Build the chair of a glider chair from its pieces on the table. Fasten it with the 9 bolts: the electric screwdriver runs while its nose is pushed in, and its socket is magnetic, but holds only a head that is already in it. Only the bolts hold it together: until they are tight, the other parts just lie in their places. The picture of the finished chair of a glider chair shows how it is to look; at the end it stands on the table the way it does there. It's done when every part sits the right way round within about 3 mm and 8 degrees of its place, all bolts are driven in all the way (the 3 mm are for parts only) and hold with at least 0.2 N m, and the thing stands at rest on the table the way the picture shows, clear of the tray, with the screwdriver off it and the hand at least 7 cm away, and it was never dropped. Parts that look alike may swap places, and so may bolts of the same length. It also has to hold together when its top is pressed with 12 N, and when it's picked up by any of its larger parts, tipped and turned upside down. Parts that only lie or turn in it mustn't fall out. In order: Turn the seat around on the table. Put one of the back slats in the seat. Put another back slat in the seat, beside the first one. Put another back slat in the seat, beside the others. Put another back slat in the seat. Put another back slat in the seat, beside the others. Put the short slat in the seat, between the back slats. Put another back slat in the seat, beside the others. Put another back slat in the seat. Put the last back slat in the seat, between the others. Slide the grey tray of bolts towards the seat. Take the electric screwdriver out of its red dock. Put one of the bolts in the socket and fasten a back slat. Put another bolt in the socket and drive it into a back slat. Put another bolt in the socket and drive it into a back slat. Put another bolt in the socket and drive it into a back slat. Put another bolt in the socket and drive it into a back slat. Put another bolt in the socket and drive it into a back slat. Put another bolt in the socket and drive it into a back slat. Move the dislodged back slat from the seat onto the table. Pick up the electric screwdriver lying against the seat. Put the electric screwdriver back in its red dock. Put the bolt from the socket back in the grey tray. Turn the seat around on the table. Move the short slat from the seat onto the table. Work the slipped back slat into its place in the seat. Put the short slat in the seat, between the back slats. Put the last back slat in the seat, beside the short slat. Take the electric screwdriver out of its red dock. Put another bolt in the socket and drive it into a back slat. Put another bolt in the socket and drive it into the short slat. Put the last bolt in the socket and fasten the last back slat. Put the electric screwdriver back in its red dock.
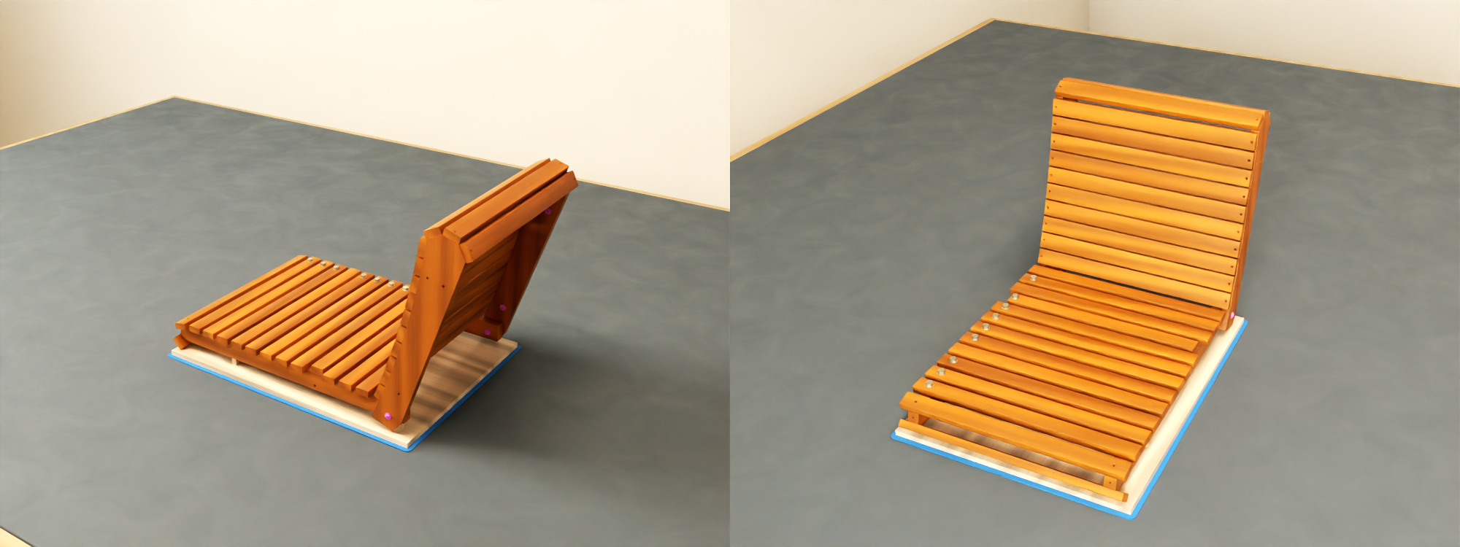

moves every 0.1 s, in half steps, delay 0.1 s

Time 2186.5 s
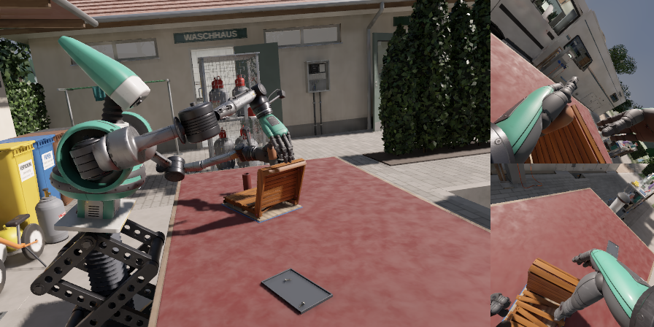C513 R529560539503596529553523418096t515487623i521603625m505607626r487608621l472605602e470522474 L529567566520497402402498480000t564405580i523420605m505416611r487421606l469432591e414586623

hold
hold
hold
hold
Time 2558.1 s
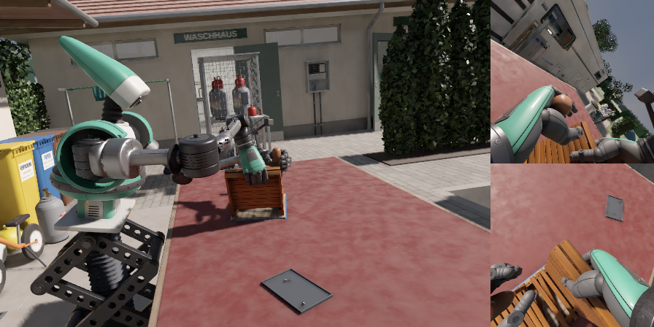C513 R510584534510586550528546416000t526542623i521554621m504544623r489546619l472551608e471540452 L526569547490500400400501510026t514479625i521438625m504438625r487437621l472435609e425587612

hold
hold
hold
hold
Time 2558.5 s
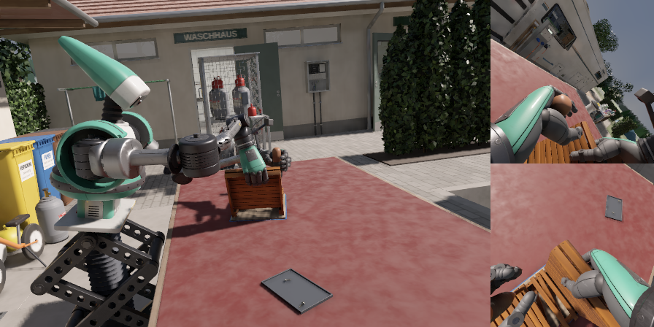C513 R510584533510586550527546415000t526542623i521554621m504544623r488546619l472551608e471540452 L526569548491500400400500509029t514482625i521438625m504438625r487437621l472435609e425587612

hold
hold
Rm501495496
Rm502492495
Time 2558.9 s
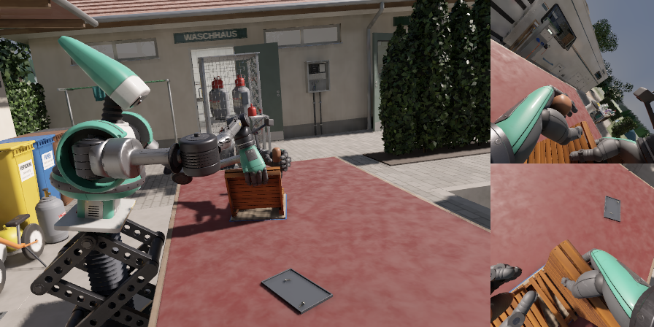C513 R510584534510587549527545415000t526542623i521555621m504543623r488547619l472551608e471540453 L526569548491500400400500509028t514481625i521438625m504438625r487437621l472435609e425587612

Ri499487495
hold
hold
Rm501495498
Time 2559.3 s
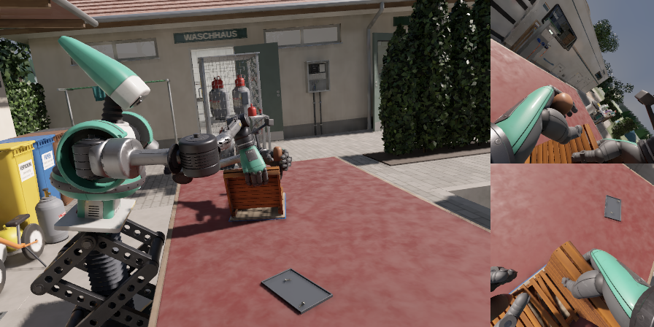C513 R510584533510587549526545415000t526542623i520555621m504543621r488547620l472551608e471540453 L527569548490500400400499510030t513483625i521438625m504438625r487437621l472435609e425587612

Ri500489496m502491496
Ri500487495m502490496
Ri500488496m502491497
hold
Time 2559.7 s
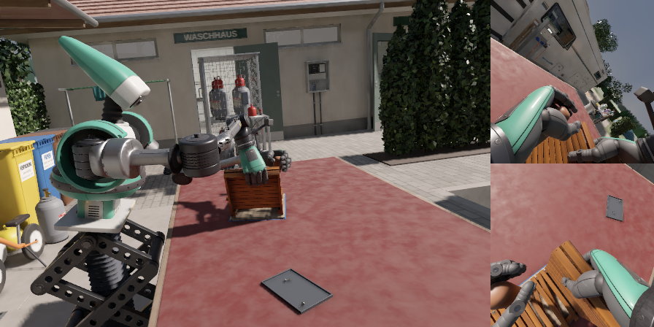C513 R510584534509586550528546416000t526542623i520555621m504544622r488546619l472551608e471540453 L526569546490499400400500510017t515469624i521438625m504437626r487437621l472435609e425587612

R500502500t496531483i499490496m501494497
R499502497t498511496i500497499m501498499 L502500511
R501504496t500499500i500501500m500501500r500501500 L507500522
Rt500499500r500502500l500502500 L512500529
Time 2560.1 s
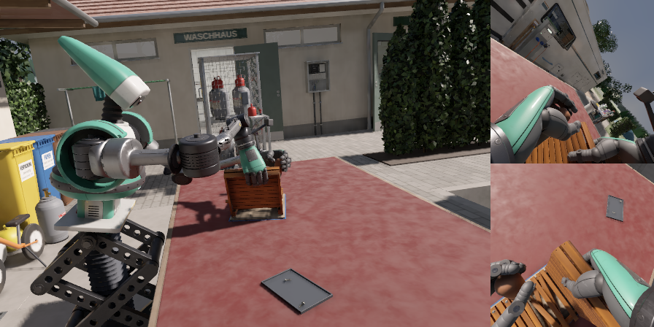C513 R510584534509586550528546416000t526542623i520555622m505543622r489546619l472551608e471540452 L526569547490499400400500510016t515469624i521438625m504437626r487437621l472435610e425587612

R501504496t499499500i500503500m499503501r500503500l500503500 L510500528503502499500
R501504496t499500499i500503500m499504501r500503500l500504500 L511500527
R502504494t497495500i500508501m499511502r499508501l499507500 L510500525e507488507
Rt492487500i500516503m499521503r500515502l499515501 L506500516
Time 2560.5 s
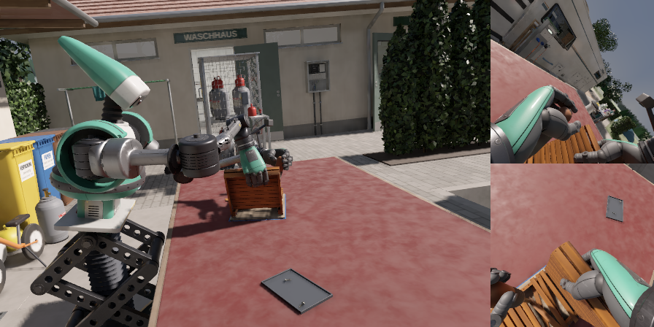C513 R510584533510586550529545416000t527537624i521558622m504544621r489548619l473554608e471540452 L529569553490500401401500510017t515469624i521438625m504437626r487437621l472435609e427586612

R501504496t488479500i500522503m498534504r500520502l500520501
R501502496t487474499i500524502m500525502r500521502l499518501
Rt494478500i500522501m501520502r499521501l500520500
Rt499484501i500520501m501517501r499522500l501517499
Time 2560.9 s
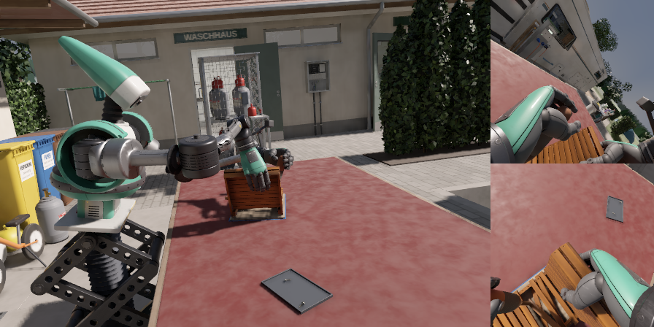C513 R510585532510586550528545415045t516518624i521580625m503574624r488568621l472574609e470541451 L529569555489500401401500511016t515469624i521438625m504438625r487437621l472434610e427585613

R499498497t502487501i500515500m501518501r500519501l501516497e499492497
R499488490t501489501i500509499m500516500r500518500l501511496
R498474482i500505498l500509496 Ll501501499
R494456472
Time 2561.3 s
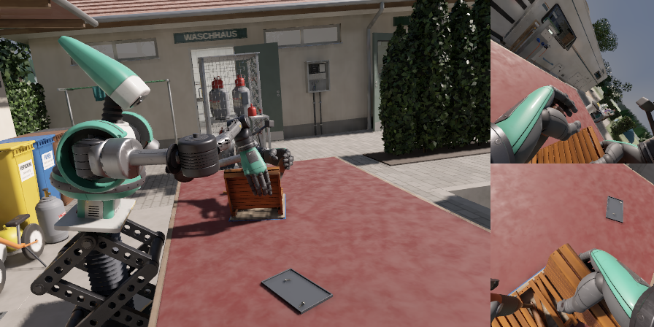C513 R510584532510586550528545415086t515498625i521602625m504595626r488594623l472594607e470539450 L529569555490500401401500510016t515469624i521438625m504438625r487437621l472434610e427585613

R492442464i500501500
R494432458i500501500l500500501
R495432453i500499500
R496442452i500497501l500499500
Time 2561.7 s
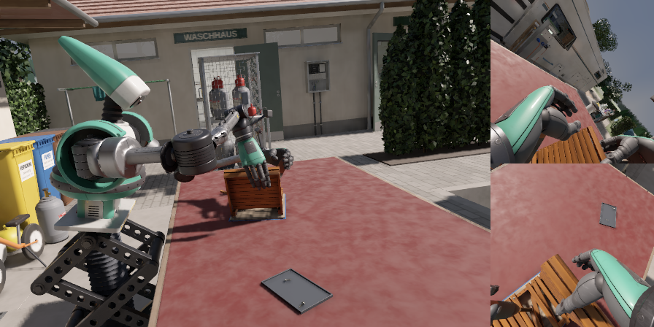C513 R509574525510586550528545416092t515494625i521603625m504599626r487600622l472600605e469536445 L529569555489500401401500511016t515469624i521438625m504438625r487437621l473435609e427585613

R499456454i500498500e485480464 Ll500500501
R501476469
hold
hold
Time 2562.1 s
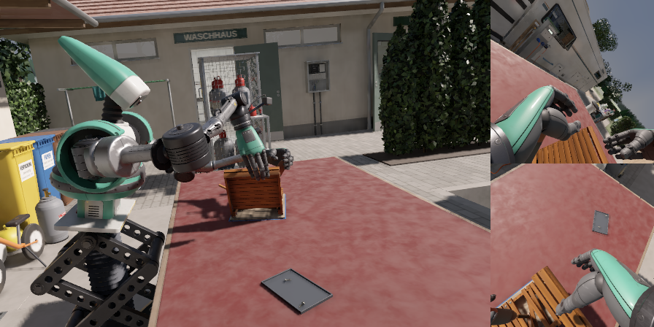C513 R509565516510586550528545416089t515494625i520597627m504599626r487600622l473596607e466532438 L529569554489499401401500511016t515469624i521438625m504438625r487437621l472435609e427585613

Ri501505498l499504498
Ri501505498
hold
hold
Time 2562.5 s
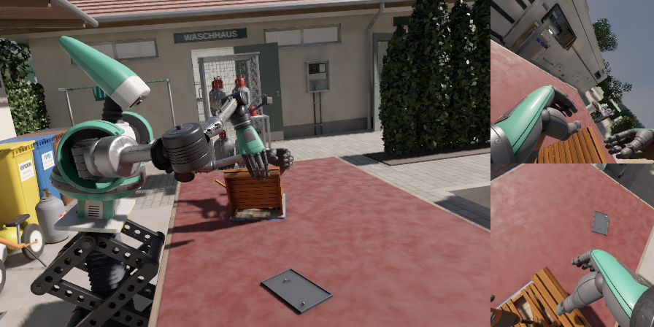C513 R509565516510586550528545416089t515494625i521596627m504599626r487600622l473596606e466532438 L529569555489499401401500511016t515469624i521438625m504438625r487437621l472435610e427585613

hold
hold
hold
hold
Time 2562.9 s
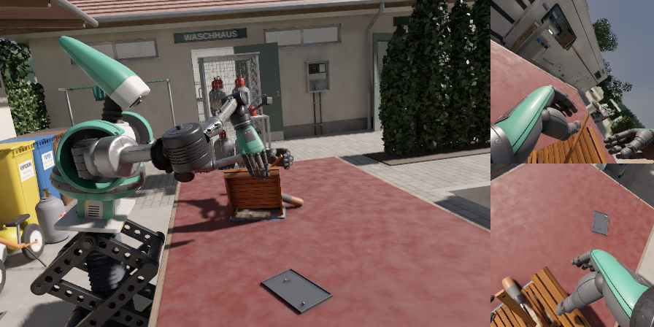C513 R509565516510586550528545415089t515494625i521596627m504599626r487600622l473597606e466532438 L529569555490500401401500510016t515469624i521438625m504438625r487437621l473435610e427585613

hold
hold
hold
hold
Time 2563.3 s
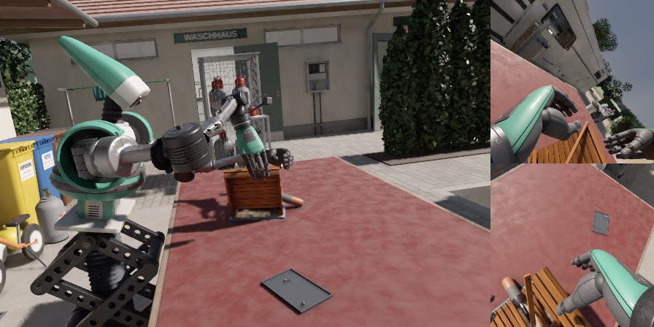C513 R509565516510586550528545416089t515494625i521596627m504599626r487600622l473597606e466532438 L529569554490500401401500510016t515469624i521438625m504438625r487437621l473435610e427585613

hold
hold
hold
hold
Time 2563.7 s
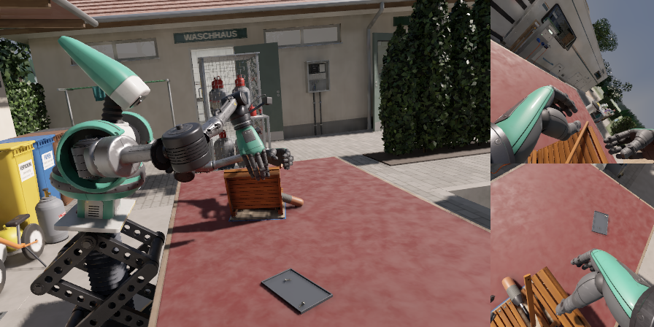C513 R509565516510586550528545416089t515494625i521596627m504599626r487600622l473597606e466532438 L529569555490500401401500510016t515469624i521438625m504438625r487437621l473435610e427585613

hold
hold
hold
hold
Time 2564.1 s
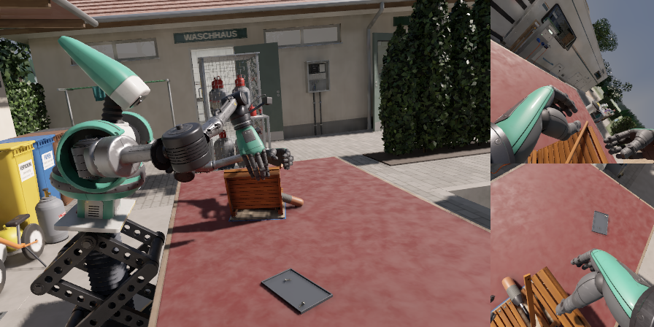C513 R509565516510586550528545416089t515494625i521597627m504599626r487600622l473597606e466532438 L529569555490500401401500510016t515469624i521438625m504438625r487437621l473435610e427585613

hold
hold
hold
hold
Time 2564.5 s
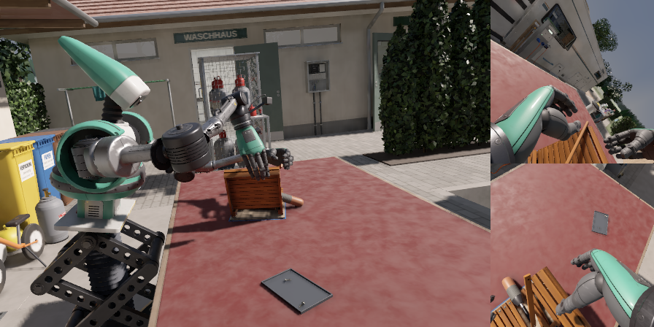C513 R509565516510586550528545416089t515494625i521597627m504599626r487600622l473598606e466532438 L529569554490500401401500510016t515469624i521438625m504438625r487437621l473435610e427585613

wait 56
Ri500503499
hold
hold
hold
hold
hold
hold
hold
hold
hold
hold
hold
hold
hold
hold
hold
hold
hold
hold
hold
hold
hold
hold
hold
hold
hold
hold
hold
hold
hold
hold
hold
hold
hold
Ri500502499
Ri500502499
hold
Ri500504498
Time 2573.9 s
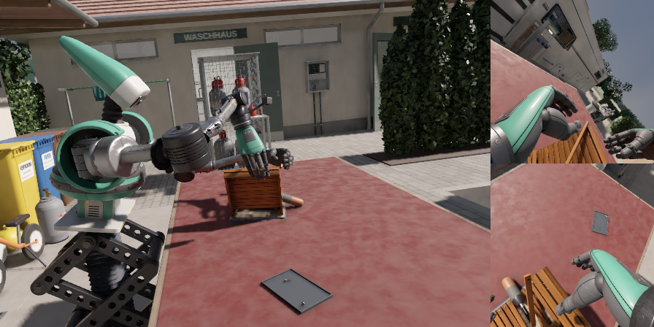C513 R509565516510586550528545416088t515494625i521596627m504599626r487600622l472599605e466532438 L529569554490500401401500510016t515469624i521438625m504438625r487437621l473435610e427585613

Ri500505498
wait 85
Ri500503499
hold
hold
hold
hold
hold
hold
hold
hold
hold
hold
hold
hold
hold
hold
hold
hold
hold
hold
hold
hold
hold
hold
hold
hold
hold
hold
hold
hold
hold
Ri500502499
hold
hold
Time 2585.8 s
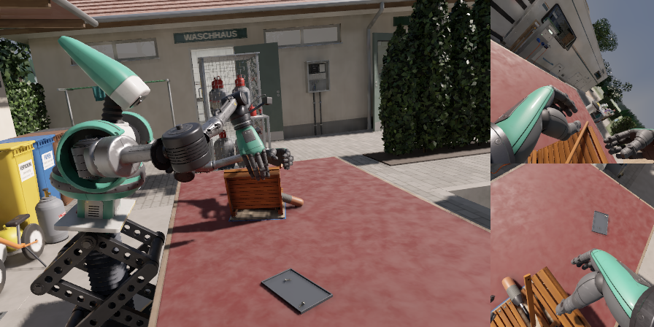C513 R509565516510586550528545416089t515494625i521597627m504599626r487600622l472599605e466532438 L529569554490500401401500510016t515469624i521438625m504438625r487437621l473435610e427585613

Ri500504498
hold
hold
hold
Ri501505498
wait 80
Ri500503499
hold
hold
hold
hold
hold
hold
hold
hold
L497500501502500501500
L493502503506498509500
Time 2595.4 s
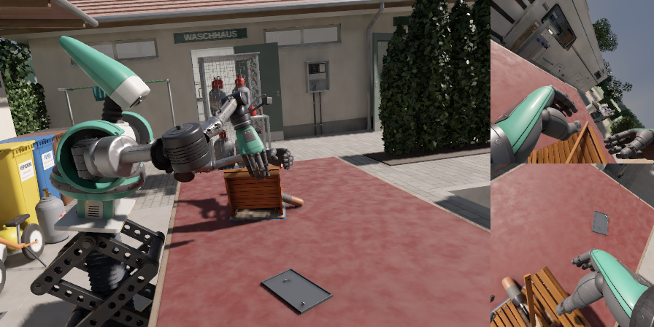C513 R509565516510586550528545416089t515494625i521597627m504599626r487600622l472599605e466532438 L529569554490500401401500510016t515469624i521438625m504438625r487437621l473435610e427585613

L490504505515498517500
L486506510522498524500
L482508510527498532500
L479508510532496538500
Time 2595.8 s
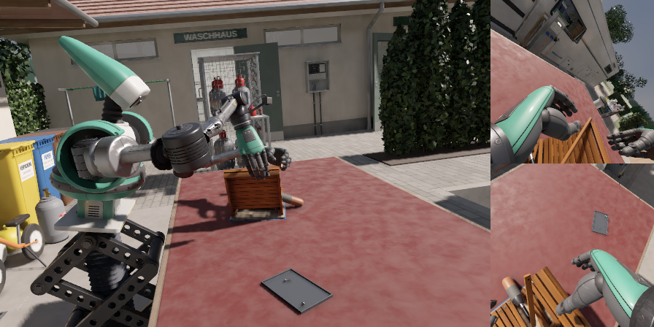C513 R509565516510586550528545416089t515494625i521597627m504599626r487600622l472599605e466532438 L527571556490509401401486508016t515469624i521438625m504438625r487437621l473435610e426582618

L476510511536496540500
L478510512536496540500
L481510511534496539500
L482508510530496534500
